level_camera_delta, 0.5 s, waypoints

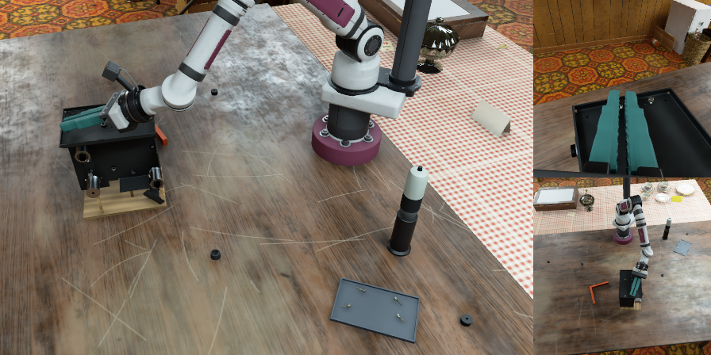R -378 587 823, -93 36 11, 12 0 99, 6. Camera 795, 1 66 75, 100 -1 0

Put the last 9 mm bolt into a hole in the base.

R500505500500500500494
